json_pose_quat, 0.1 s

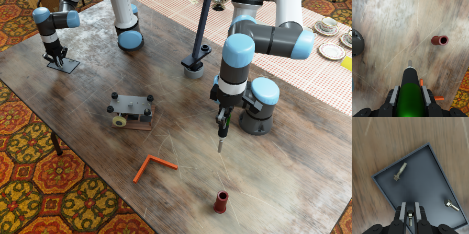R 448 -542 794, 1 0 -100, -99 17 -1, 11. L 381 441 1102, 0 0 -100, 96 27 0, 31. Camera 925 739 1859, -46 -43 -78, -68 73 0
{"right": {"position": [0.448, -0.542, 0.794], "rotation": [0.003, -0.646, 0.764, -0.006], "gripper": 0.011}, "left": {"position": [0.381, 0.441, 1.102], "rotation": [0.000, -0.605, -0.796, 0.002], "gripper": 0.031}}

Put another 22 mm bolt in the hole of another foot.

{"right": {"position": [0.447, -0.536, 0.819], "rotation": [0.003, -0.646, 0.764, -0.005], "gripper": 0.000}, "left": {"position": [0.381, 0.441, 1.103], "rotation": [0.001, -0.605, -0.796, 0.001], "gripper": 0.001}}
